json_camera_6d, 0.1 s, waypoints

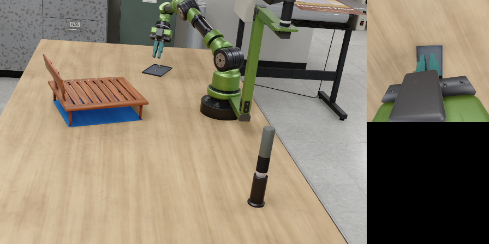R -122 -308 2330, -20 98 -9, -97 -19 14, 12. Camera 748, 10 -91 -40
{"arm": {"position": [-0.122, -0.308, 2.330], "rotation": [-0.117, -0.118, -0.986, -0.973, -0.187, 0.137], "gripper": 0.012}}

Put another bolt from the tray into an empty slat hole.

{"arm": {"position": [-0.121, -0.305, 2.335], "rotation": [-0.087, -0.120, -0.989, -0.983, -0.148, 0.104], "gripper": 0.012}}
